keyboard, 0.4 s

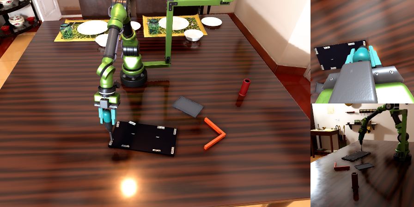R -202 707 616, -5 94 -33, -99 -1 13, 40. Camera 865, 0 70 71, 100 0 0

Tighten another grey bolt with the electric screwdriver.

> d1 f1 x10
